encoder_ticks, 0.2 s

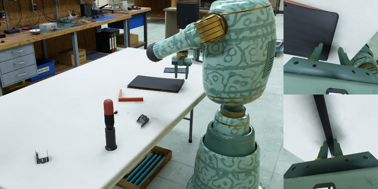R joints 64 67 -73 51 114 -82 30, 452 -626 27, 1 1 -100, 42 91 1, 19. L joints 72 -4 -91 94 100 -113 58, 338 -97 67, 1 0 -100, -97 -22 -1, 50. Torso joints 297. Base. Camera -331 1442 648, 48 -79 -38, -86 -52 -2
2772,2807,1219,2625,3340,1115,2394,19,2869,2004,1008,3122,3188,764,2707,50,297,0,0,2048

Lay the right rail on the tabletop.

2791,2827,1225,2655,3346,1080,2421,16,2868,2004,1008,3122,3187,764,2706,50,297,0,0,2048
